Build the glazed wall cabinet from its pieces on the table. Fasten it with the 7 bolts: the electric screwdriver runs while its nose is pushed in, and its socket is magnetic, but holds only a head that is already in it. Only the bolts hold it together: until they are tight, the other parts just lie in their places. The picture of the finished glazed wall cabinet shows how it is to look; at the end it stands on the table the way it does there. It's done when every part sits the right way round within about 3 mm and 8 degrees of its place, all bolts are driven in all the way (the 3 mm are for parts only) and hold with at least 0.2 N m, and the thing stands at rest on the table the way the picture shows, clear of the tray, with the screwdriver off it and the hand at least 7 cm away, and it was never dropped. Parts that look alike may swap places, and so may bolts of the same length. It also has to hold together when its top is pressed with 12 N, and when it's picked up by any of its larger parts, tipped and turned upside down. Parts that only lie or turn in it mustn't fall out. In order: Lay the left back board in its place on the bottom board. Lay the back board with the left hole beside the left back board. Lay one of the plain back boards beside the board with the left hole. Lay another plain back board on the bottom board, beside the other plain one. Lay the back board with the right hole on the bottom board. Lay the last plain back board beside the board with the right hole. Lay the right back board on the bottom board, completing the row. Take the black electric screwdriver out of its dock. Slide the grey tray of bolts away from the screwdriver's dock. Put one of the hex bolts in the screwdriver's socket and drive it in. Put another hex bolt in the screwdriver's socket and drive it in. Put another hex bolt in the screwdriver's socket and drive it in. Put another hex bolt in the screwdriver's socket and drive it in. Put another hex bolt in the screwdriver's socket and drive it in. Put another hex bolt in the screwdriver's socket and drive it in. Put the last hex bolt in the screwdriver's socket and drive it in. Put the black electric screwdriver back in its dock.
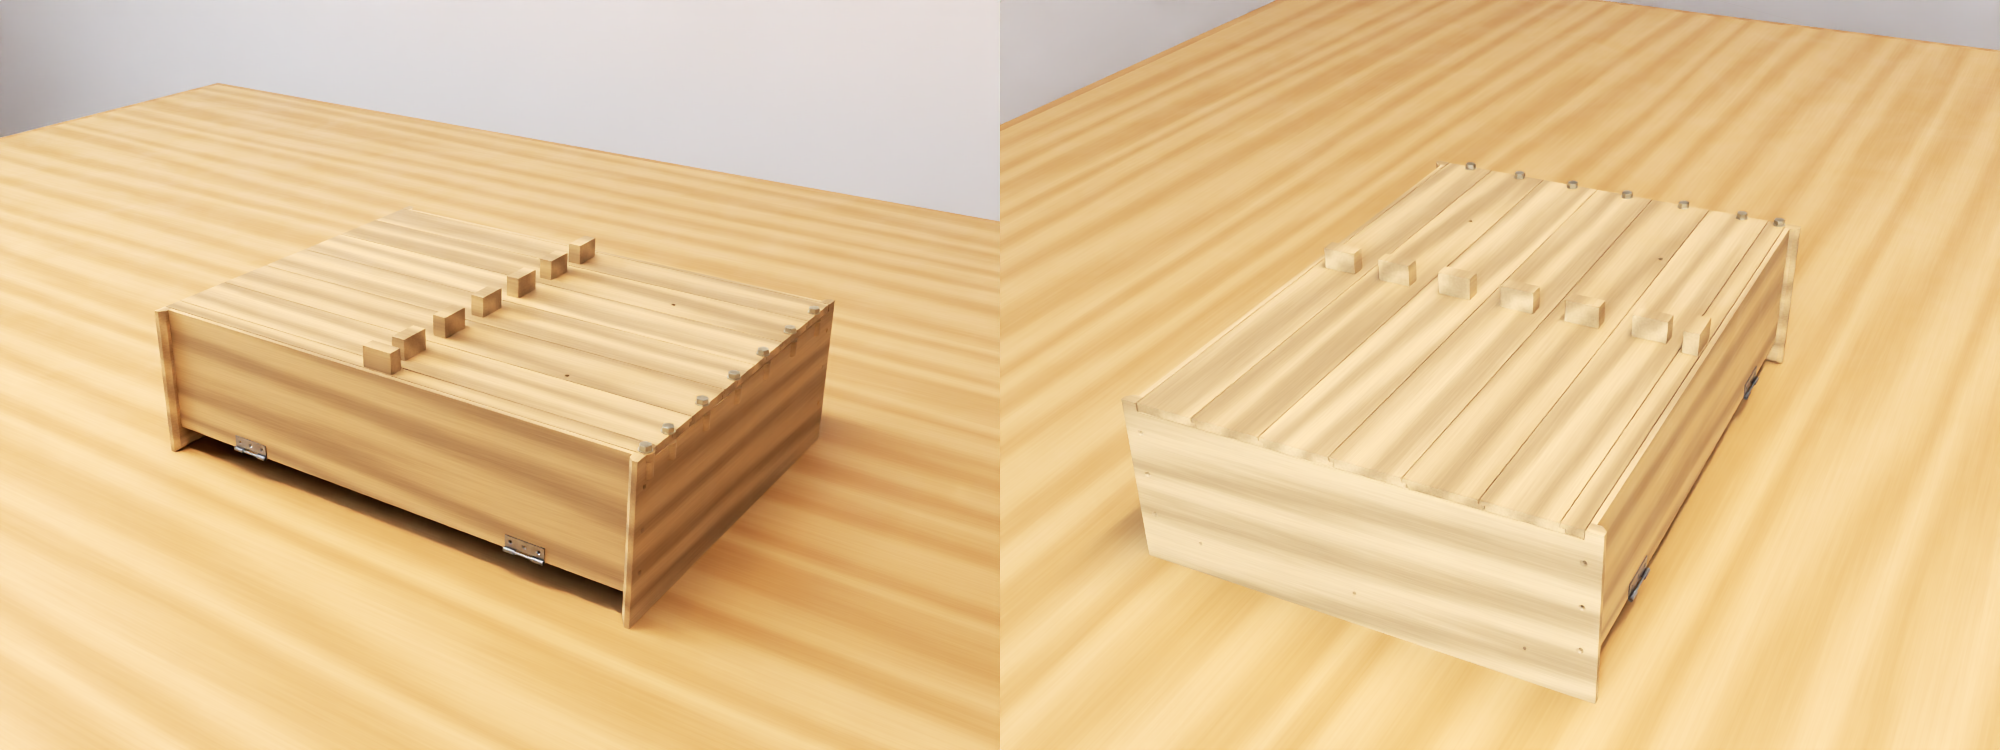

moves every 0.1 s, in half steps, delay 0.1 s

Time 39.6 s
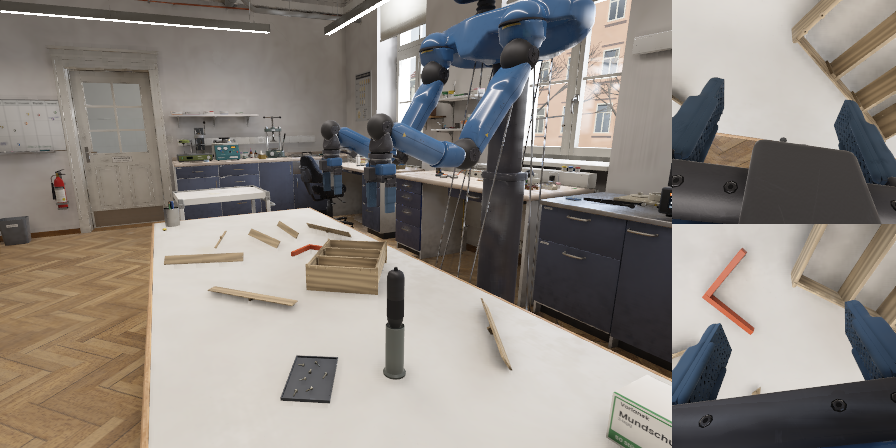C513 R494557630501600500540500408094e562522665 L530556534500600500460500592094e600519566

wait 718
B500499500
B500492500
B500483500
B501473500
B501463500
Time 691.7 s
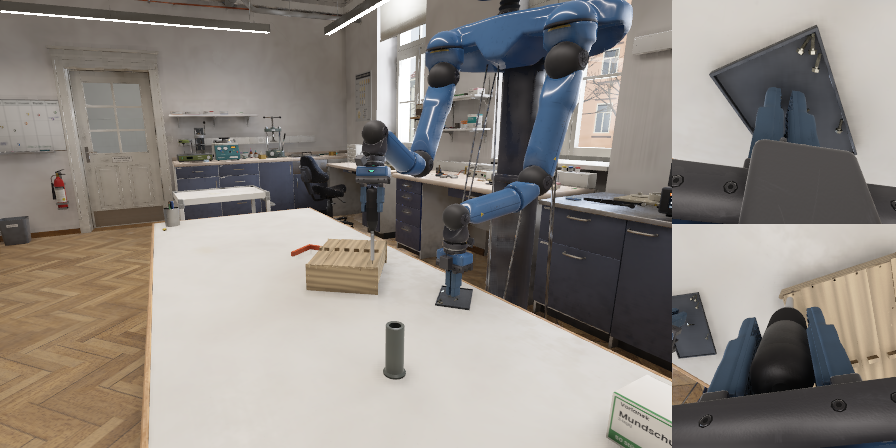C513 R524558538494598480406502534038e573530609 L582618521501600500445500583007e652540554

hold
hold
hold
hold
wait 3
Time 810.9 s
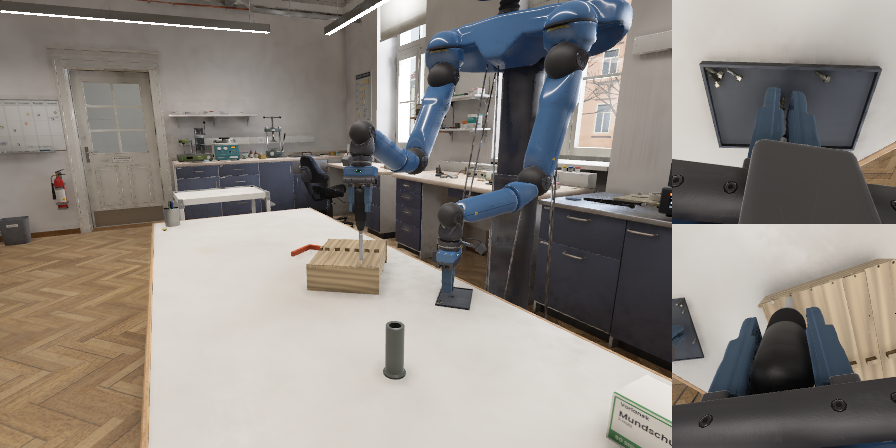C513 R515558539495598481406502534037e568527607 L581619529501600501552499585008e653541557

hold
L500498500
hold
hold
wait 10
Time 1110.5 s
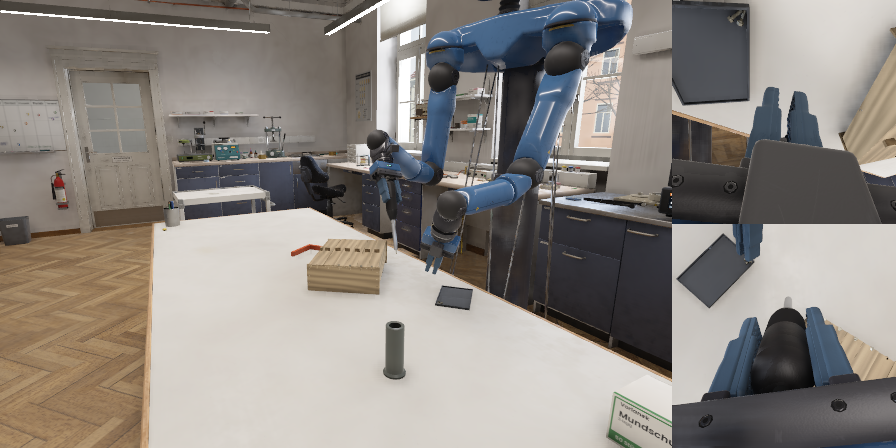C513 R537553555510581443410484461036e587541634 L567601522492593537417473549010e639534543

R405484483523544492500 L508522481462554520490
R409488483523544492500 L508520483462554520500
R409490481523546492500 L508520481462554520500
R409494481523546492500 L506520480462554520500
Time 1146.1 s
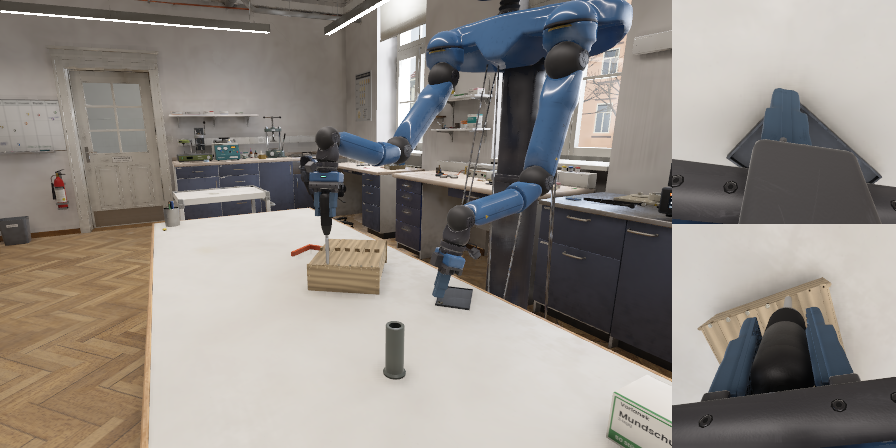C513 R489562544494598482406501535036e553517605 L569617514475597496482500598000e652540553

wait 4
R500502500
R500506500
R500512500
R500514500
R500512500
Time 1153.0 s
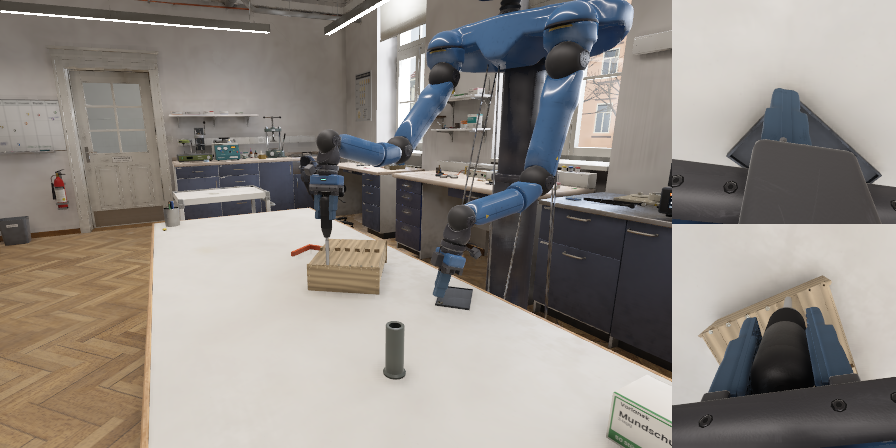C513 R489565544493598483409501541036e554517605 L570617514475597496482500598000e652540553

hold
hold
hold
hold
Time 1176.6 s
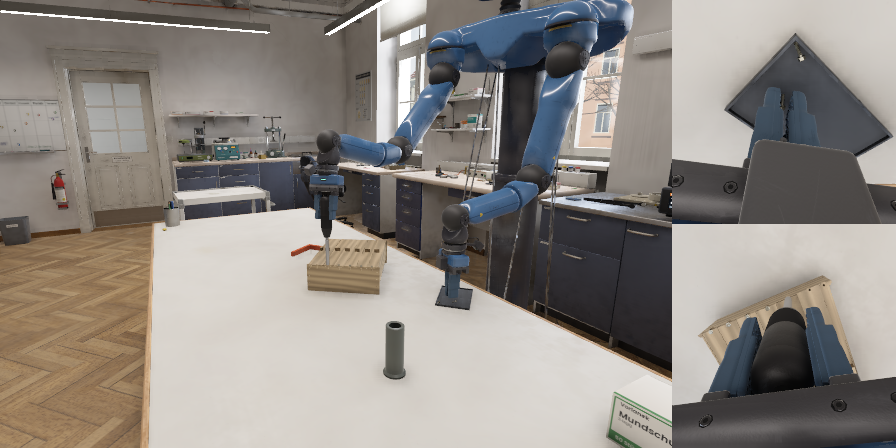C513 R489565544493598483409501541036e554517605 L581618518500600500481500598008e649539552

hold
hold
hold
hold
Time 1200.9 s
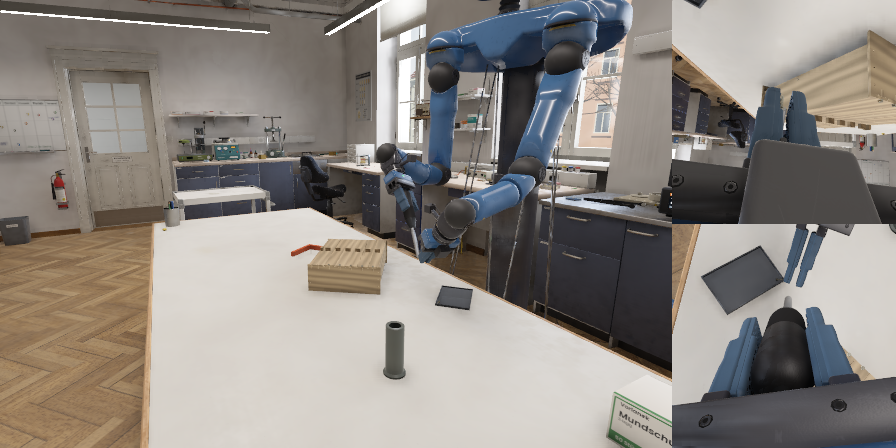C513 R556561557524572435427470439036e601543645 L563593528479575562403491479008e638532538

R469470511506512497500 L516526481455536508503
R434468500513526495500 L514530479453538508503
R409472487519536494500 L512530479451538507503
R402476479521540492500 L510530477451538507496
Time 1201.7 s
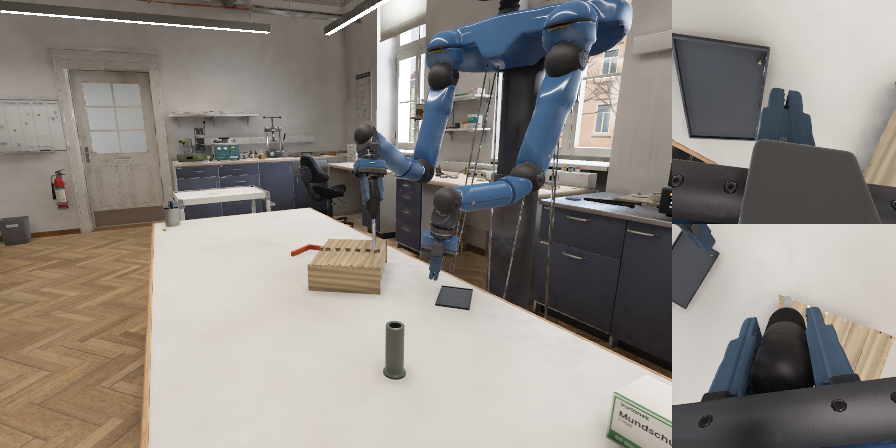C513 R522552553504587450403491477036e576537626 L568606518490599504411489545000e645538551

R403494487523544492500 L506526478455532508500
R401498487523544492500 L505530484467526505500
R401500487523542492500 L503534492480516502500
R401504487523542492500 L500536496490506501500
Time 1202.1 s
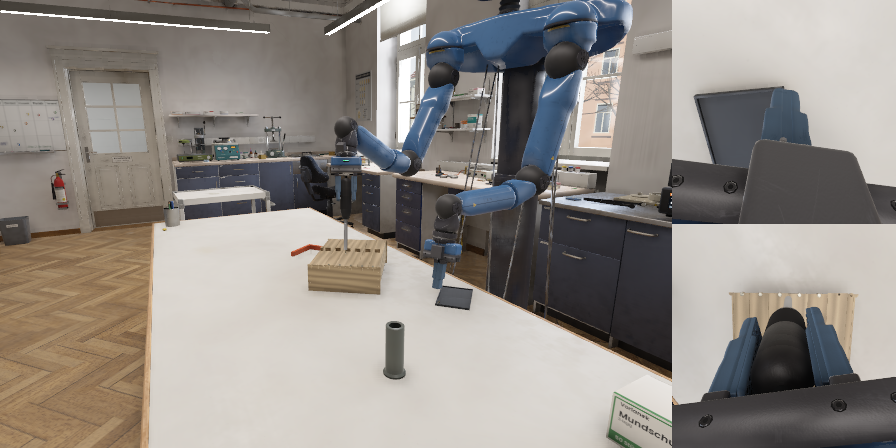C513 R500552550497594467400499509036e561526615 L569613515484597481422500563000e651540555

R409508487521540494500 L500528500
R423512489518534496500 L502512500
R447518491512524497500 L502502500
R476524496506512499500
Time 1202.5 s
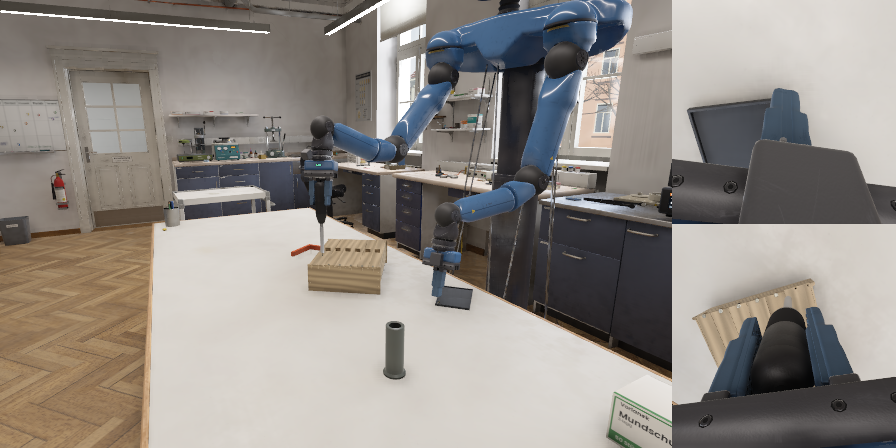C513 R483555547495598481406501533036e549513606 L568617514484597480422500563000e650540555

R494524499502504500500 L502498502
R500512500
hold
hold
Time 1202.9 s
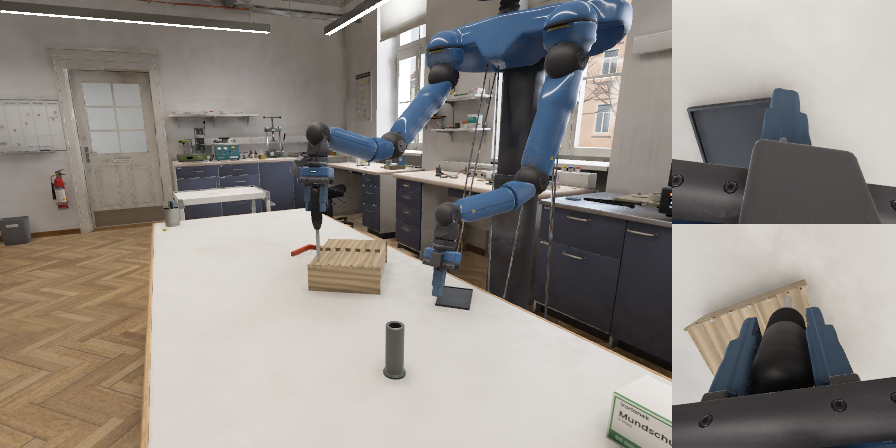C513 R482559547494598482406501535036e548513605 L569616515484597480422500563000e650540555

hold
hold
hold
hold
hold
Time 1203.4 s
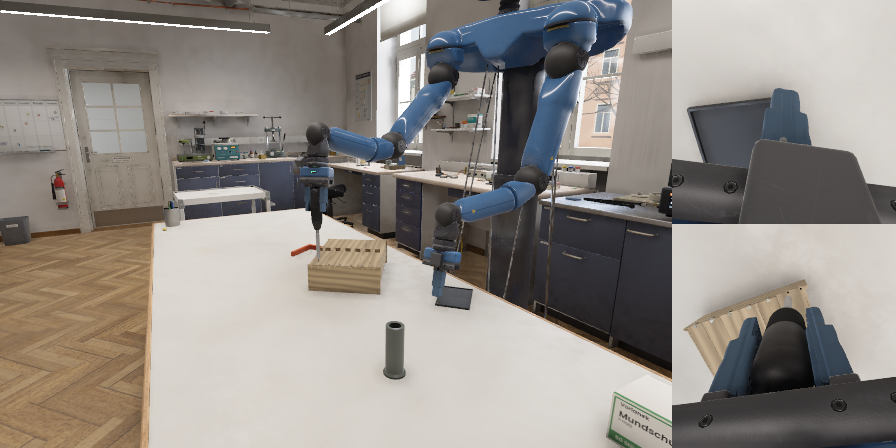C513 R482559547494598482406501535036e549513605 L569616514484597480422500563000e650540555

hold
hold
hold
hold
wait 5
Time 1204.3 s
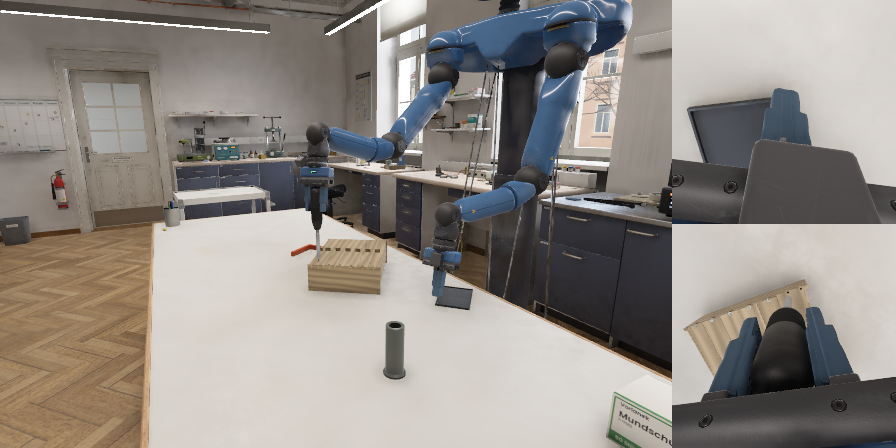C513 R482559547494598482406501535036e549513605 L569616514484597480422500563000e650540555

hold
hold
hold
hold
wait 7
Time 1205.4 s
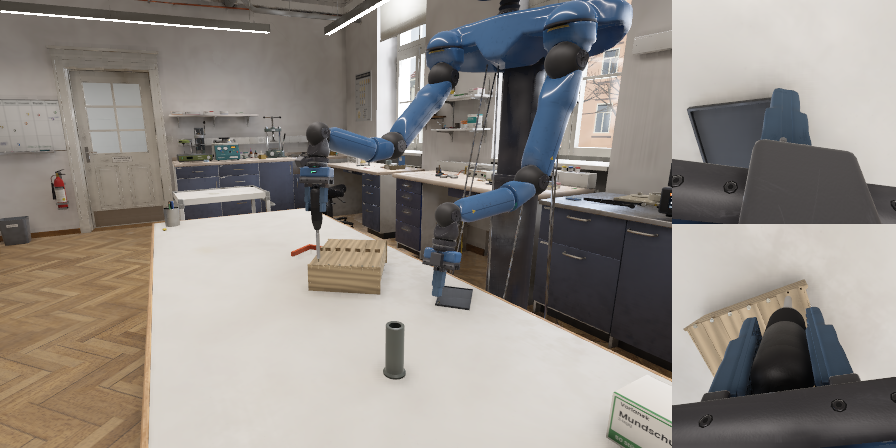C513 R482559547494598482406501535036e549513605 L569616514484597480422500563000e650540555

hold
hold
hold
hold
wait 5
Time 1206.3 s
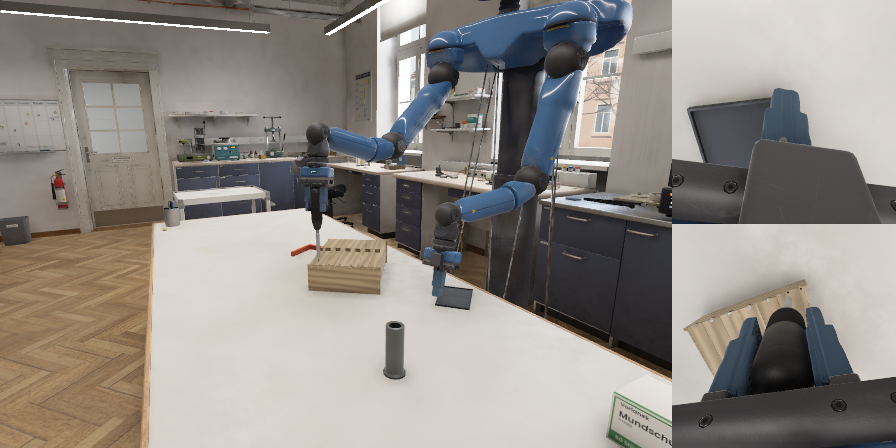C513 R482559547494598482406501535036e549513605 L569616514484597480422500563000e650540555

hold
hold
hold
hold
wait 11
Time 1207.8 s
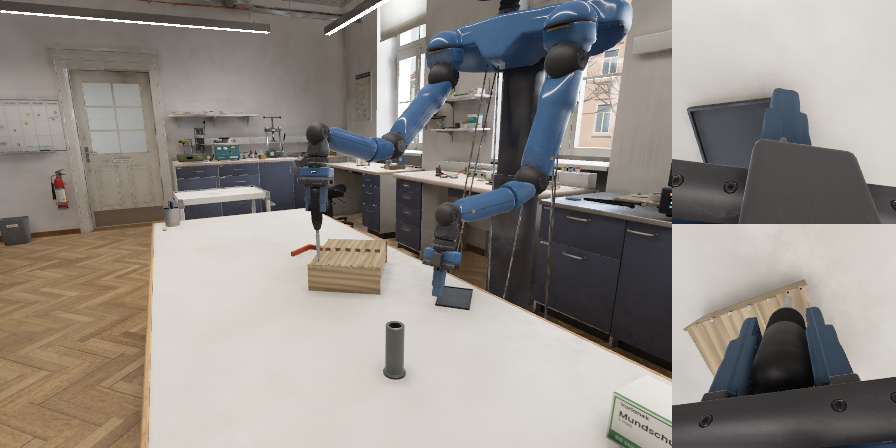C513 R482559547494598482406501535036e549513605 L569616514484597480422500563000e650540555

hold
hold
hold
hold
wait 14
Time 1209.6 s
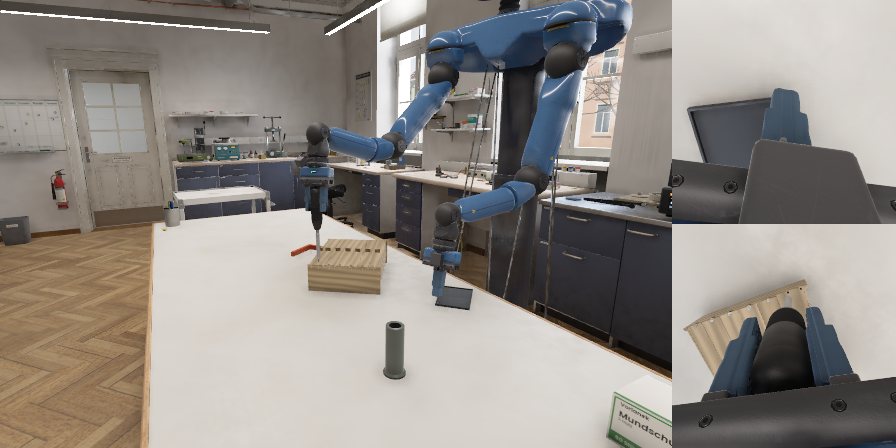C513 R482559547494598482406501535036e549513605 L569616514484597480422500563000e650540555

hold
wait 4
R502498498
R501502492
R499504490
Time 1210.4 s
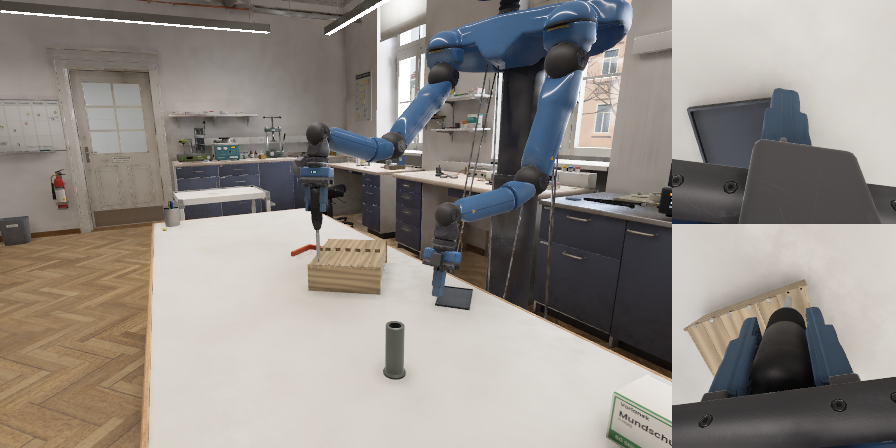C513 R482559546494598482406501535036e548512605 L569616514484597480422500563000e650540555

R499502494
R500500498
R500500500
R500500500
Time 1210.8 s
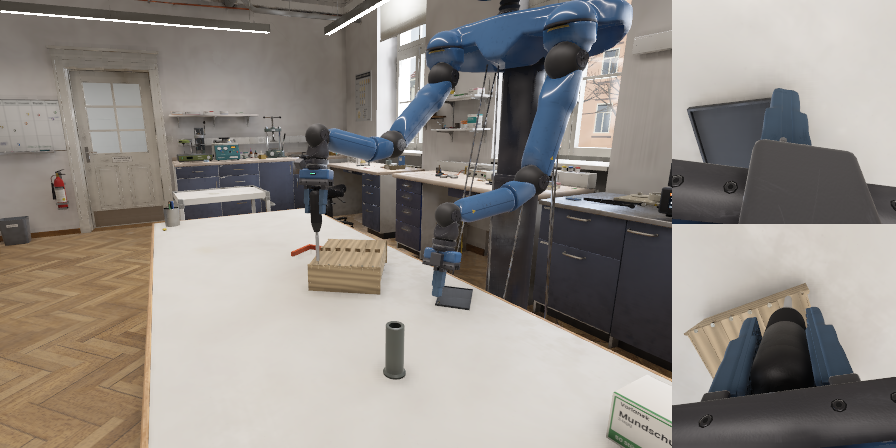C513 R481560545494598482406501535036e548512604 L569617514484597480422500563000e650540555

R500500502
R500502502
R500504502
hold
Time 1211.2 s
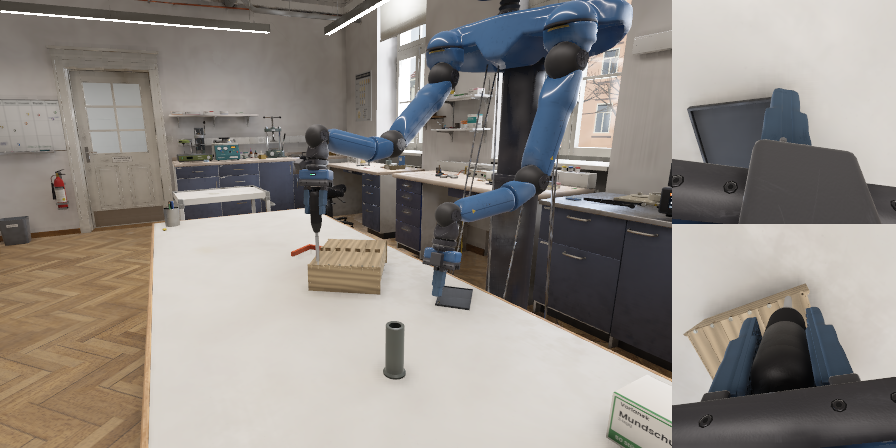C513 R481561545494598482406501535036e548511604 L569616515484597480422500563000e650540555

hold
hold
hold
R500504500
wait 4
R500502500
R502498500
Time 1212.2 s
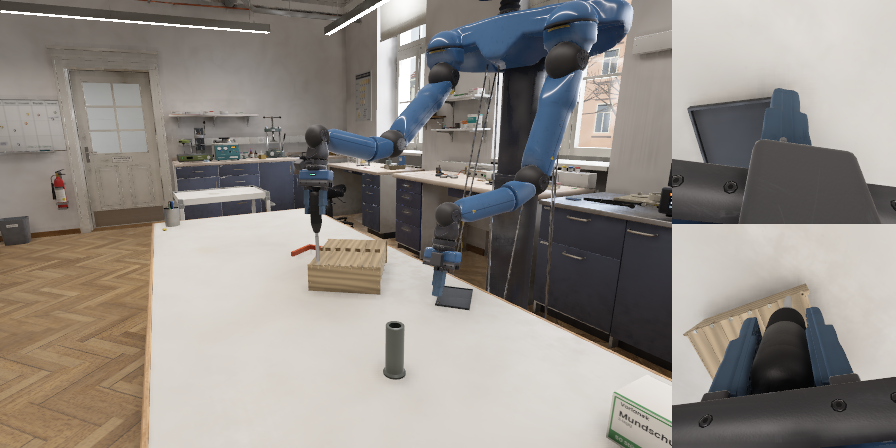C513 R481561545494598482406501535036e548511604 L569616515484597480422500563000e650540555

R502496500
R500496502
R498496502
R498498502
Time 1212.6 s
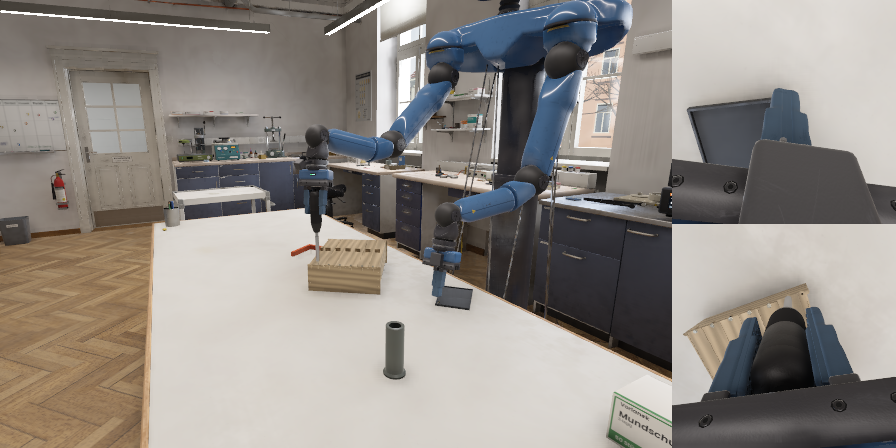C513 R481561545494598482406501535036e548511604 L569616514484597480422500563000e650540555

hold
R500500500
hold
R500500500
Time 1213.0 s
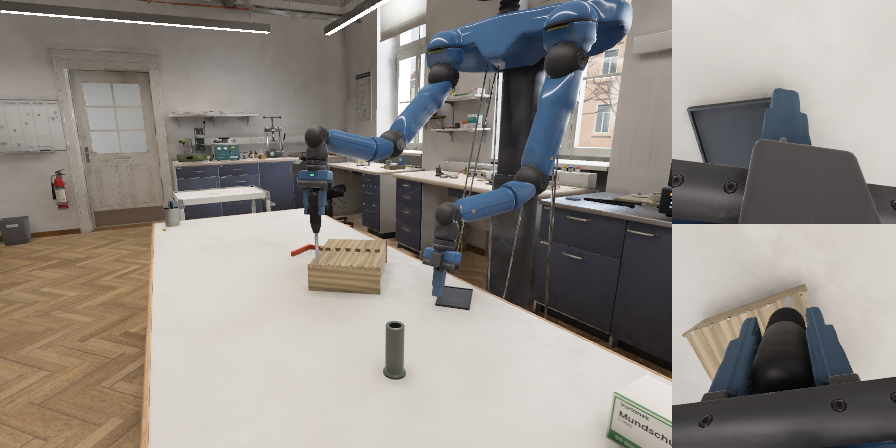C513 R481561545494598482406501535036e548511604 L569616514484597480422500563000e650540555

hold
hold
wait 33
R502498502
R504498504
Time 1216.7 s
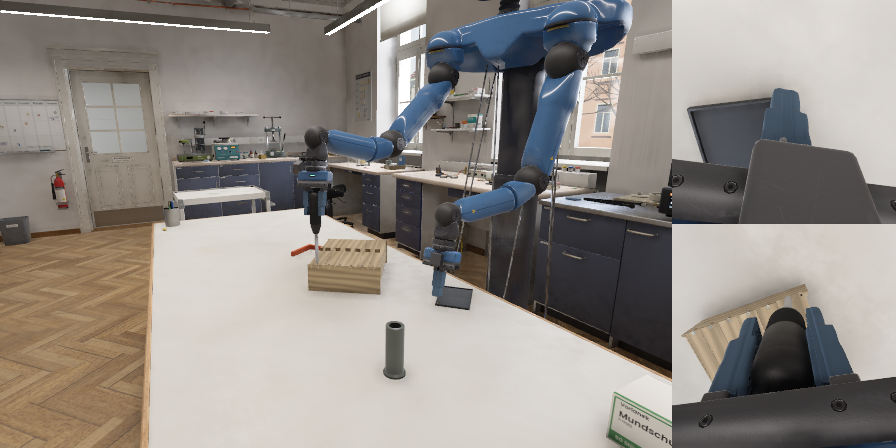C513 R481562545494598482406501535036e548511604 L569616514484597480422500563000e650540555

R501498506
hold
hold
R502498500
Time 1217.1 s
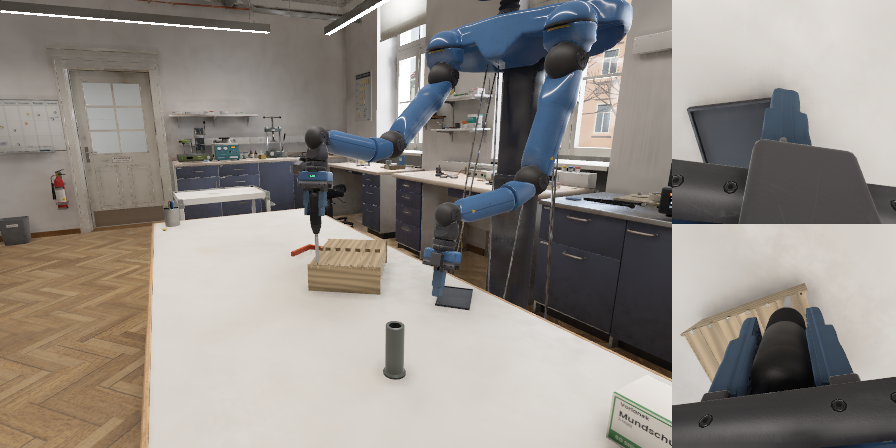C513 R481562546494598482406501535036e548512605 L569616514484597480422500563000e650540555

R502500500
hold
R502500500
hold
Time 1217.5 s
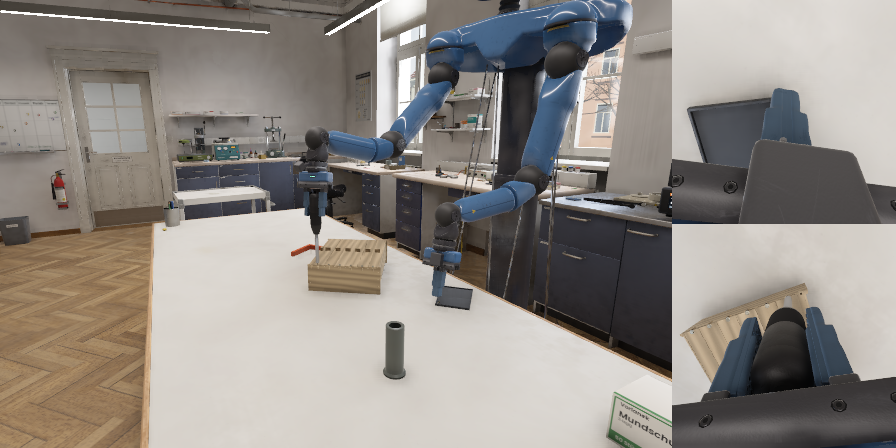C513 R481562546494598482406501535036e548512605 L569616514484597480422500563000e650540555

hold
R500500500
hold
hold
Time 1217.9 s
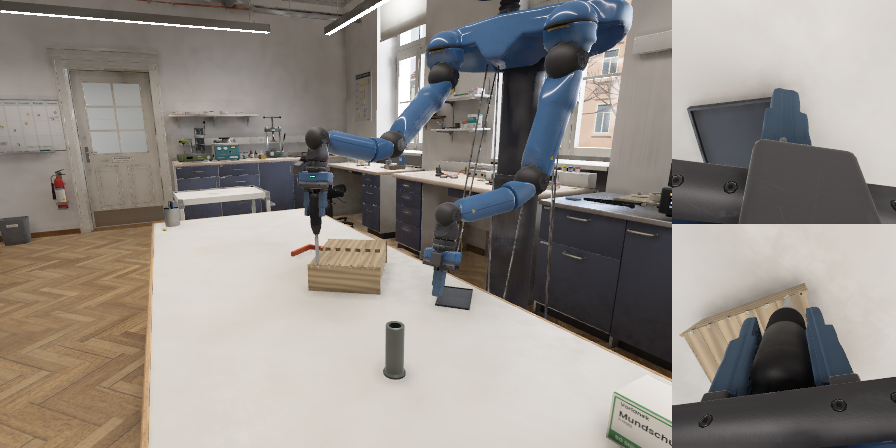C513 R481562546494598482406501535036e548512604 L569616515484597480422500563000e650540555

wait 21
R502502500
R502502498
R504500498
R502500500
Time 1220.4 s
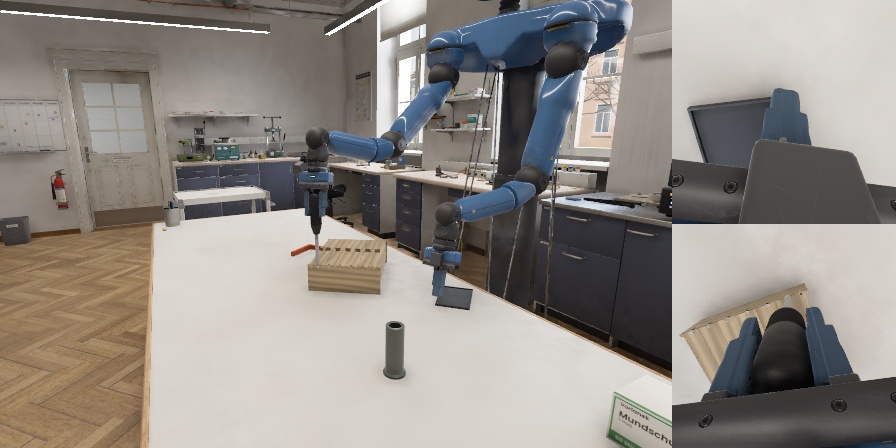C513 R481562545494598483406500535036e548512604 L569616515484597480422500563000e650540555

R500500502
R500500504
R498500504
hold
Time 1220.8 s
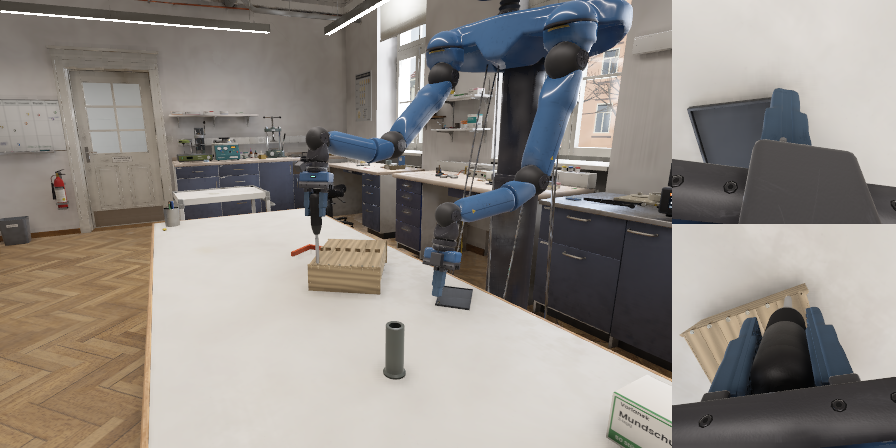C513 R481562546494598482406501535036e548512605 L569616514484597480422500563000e650540555

R498500500
R498500498
R500500496
R502500498
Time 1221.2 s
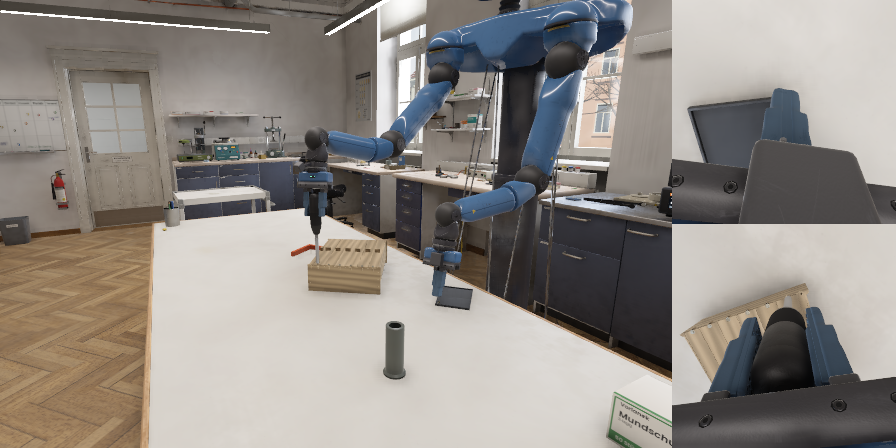C513 R481562546495598483406501535036e548511604 L569616515484597480422500563000e650540555

hold
R500500500500500500500
hold
hold
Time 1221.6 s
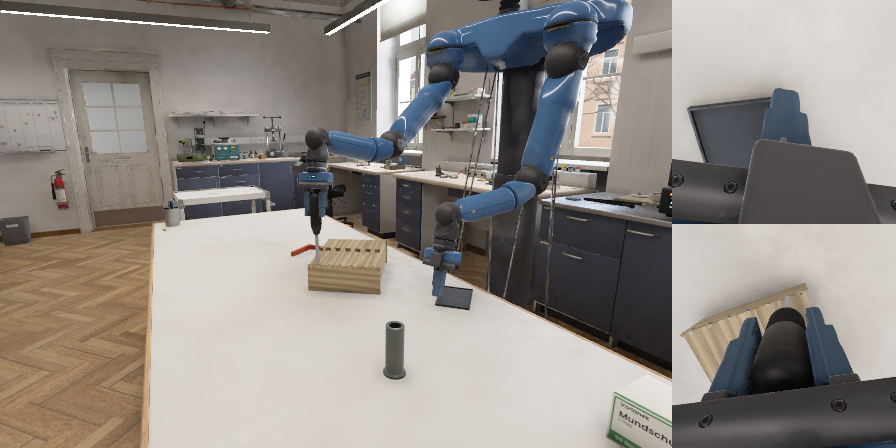C513 R481562545494598483406501535036e548511604 L569616515484597480422500563000e650540555

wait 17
R500504500
R500510500
R500514500
R500516500
R500516500500502500500
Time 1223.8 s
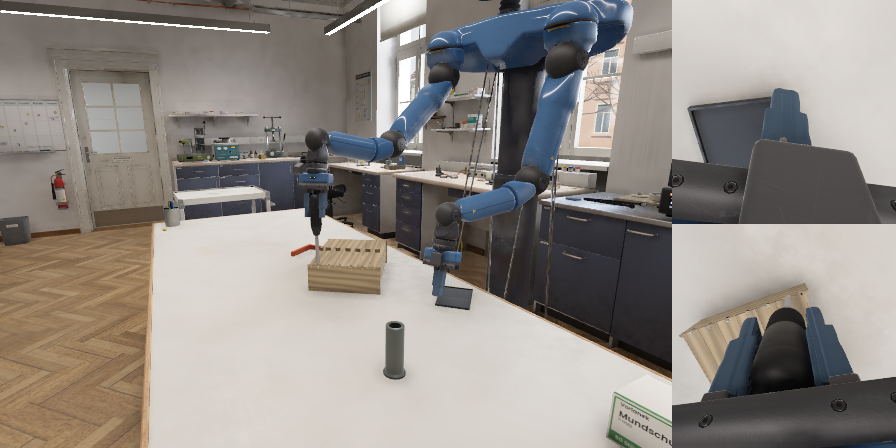C513 R481563545494598483406501535036e548511604 L569616515484597480422500563000e650540555

hold
R500516502
R500518502
hold
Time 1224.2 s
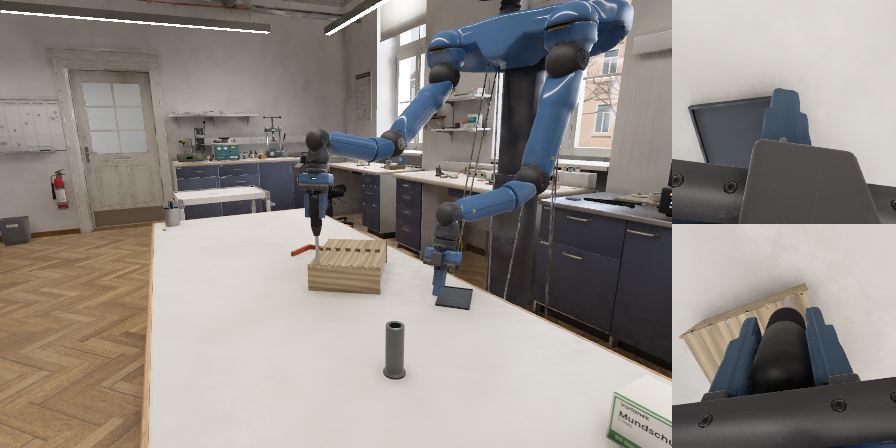C513 R481564545494598483407501536036e548511604 L569616515484597480422500563000e650540555

hold
R500518500
hold
R500518500500502500500
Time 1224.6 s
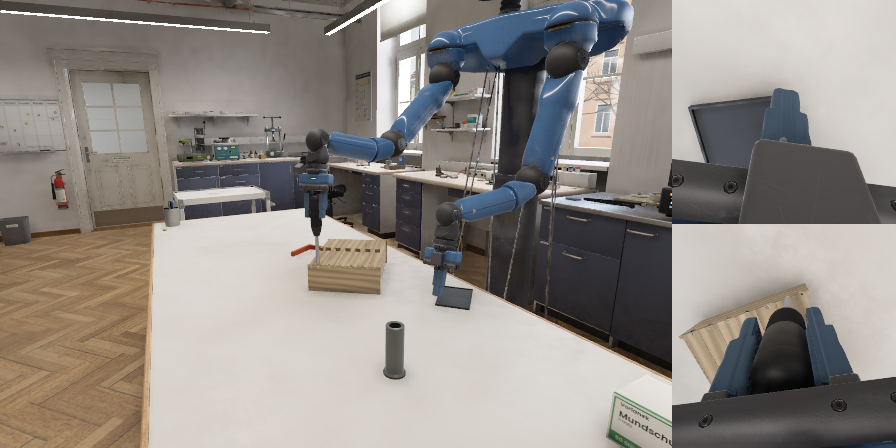C513 R481564545494598483407500536036e548511604 L569616515484597480422500563000e650540555

hold
hold
hold
R500518500
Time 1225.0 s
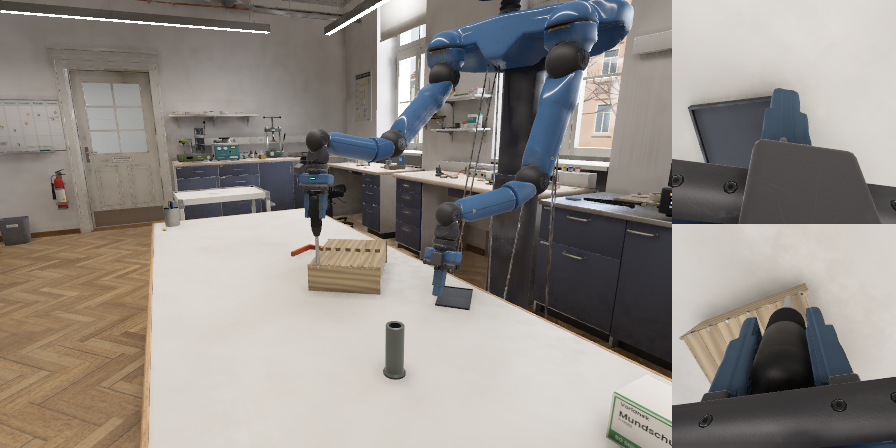C513 R481564545494598483407500537036e548511604 L569616515484597480422500563000e650540555

hold
hold
R500518500
R500518502500502500500
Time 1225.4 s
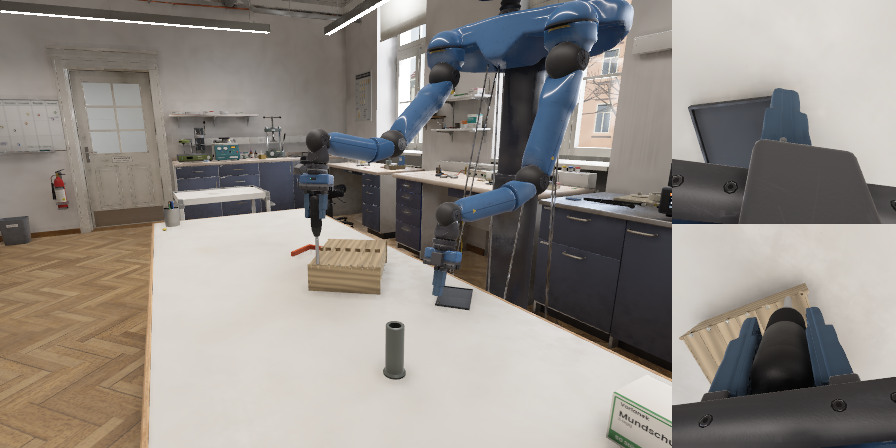C513 R481564545494598483407500537036e548511604 L569616515484597480422500563000e650540555

hold
hold
R500518500
hold
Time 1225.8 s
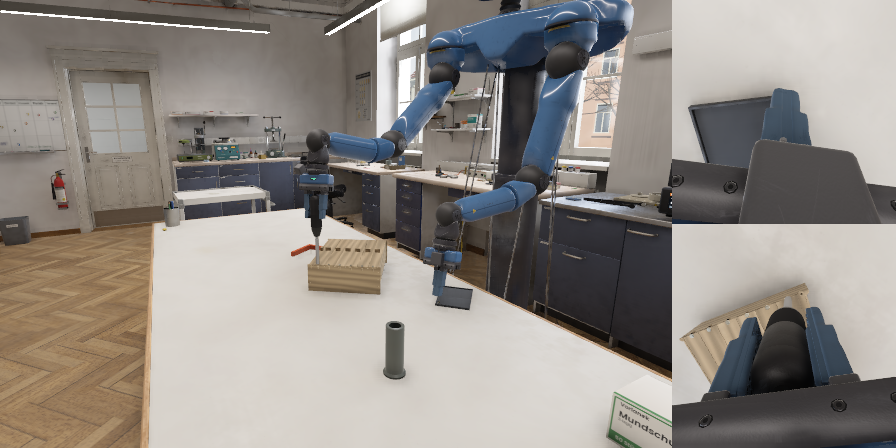C513 R481564546493598483407500537036e548512604 L569616515484597480422500563000e650540555

hold
hold
R500518500
R500518500500502500500
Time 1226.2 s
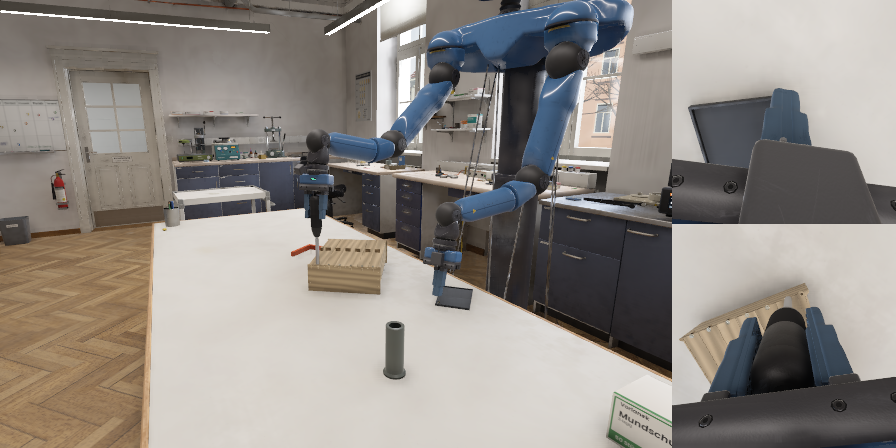C513 R481564545493598483407500537036e548512604 L569616515484597480422500563000e650540555

hold
hold
R498518502
hold
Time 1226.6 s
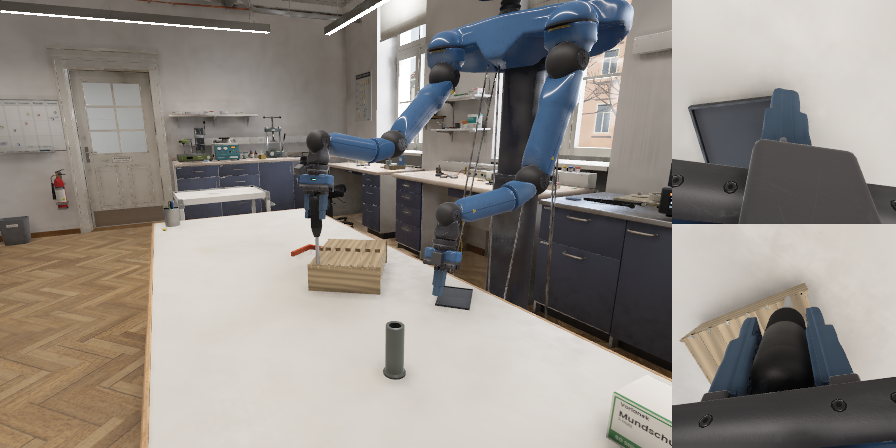C513 R481564545493598483408500538036e548512604 L569616515484597480422500563000e650540555

hold
R500518500
R500518500500502500500
hold
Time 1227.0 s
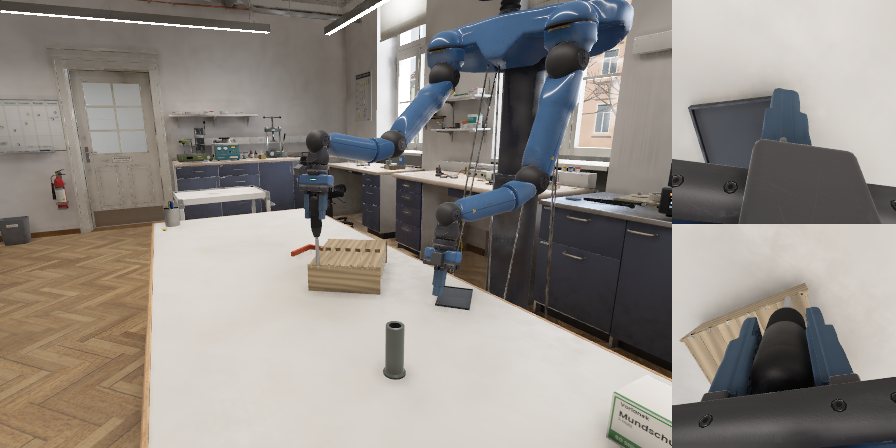C513 R481564545493598483408500538036e548512604 L569616515484597480422500563000e650540555

hold
R500518500
hold
hold
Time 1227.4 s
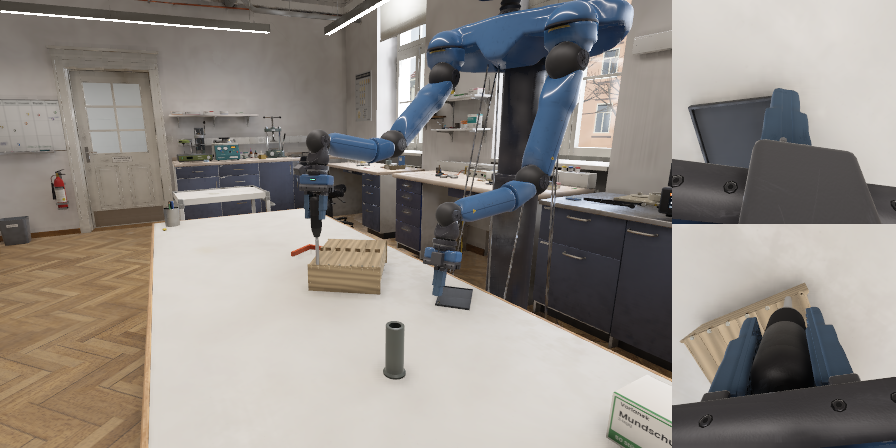C513 R481565545493598483408500539036e548512604 L569616515484597480422500563000e650540555

R500518500
R500520500500502500500
hold
hold
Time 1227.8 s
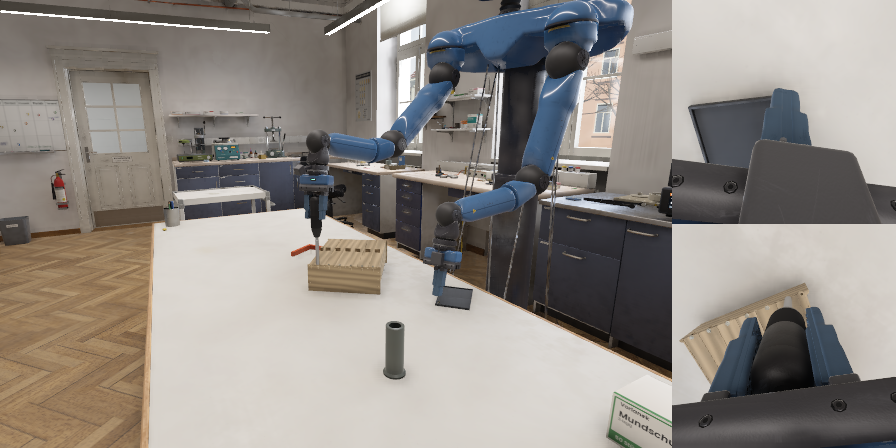C513 R481565546493598483408500539036e548512604 L569616515484597480422500563000e650540555

R498518500
hold
R500520500
R500520500500502500500
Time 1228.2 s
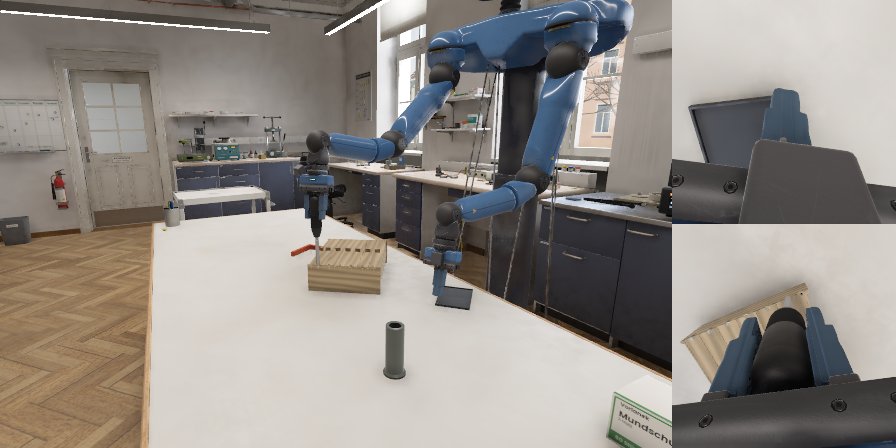C513 R481565545493598483408500540036e548512604 L569616515484597480422500563000e650540555

hold
R500518500
hold
hold
